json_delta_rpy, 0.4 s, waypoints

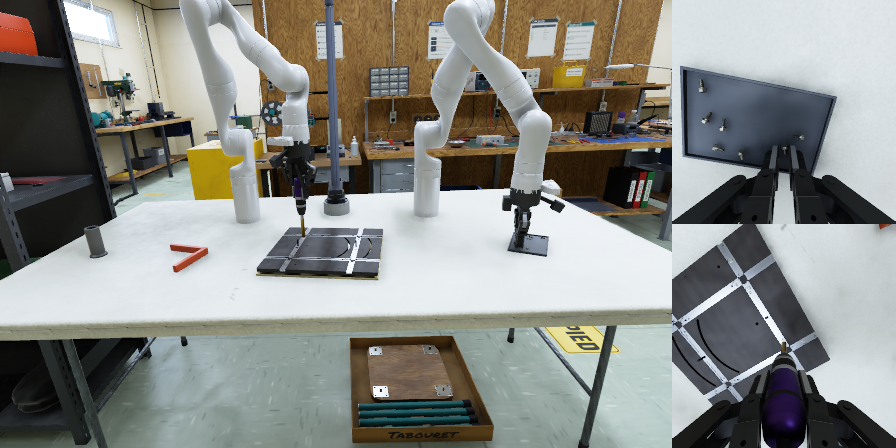R 311 -96 168, 0 0 -100, -64 -77 0, 31. L 395 520 28, 0 0 -100, 95 -31 0, 11. Camera 1373 41 430, -94 -3 -33, -2 100 -4

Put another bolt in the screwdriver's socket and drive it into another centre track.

{"right": {"position": {"x": 0.0, "y": 0.0, "z": 0.8}, "rotation": {"roll": 0.1, "pitch": -0.4, "yaw": -0.2}, "grip": 0.26}, "left": {"position": {"x": -0.8, "y": -4.6, "z": -1.2}, "rotation": {"roll": 0.0, "pitch": -0.2, "yaw": 0.2}}}
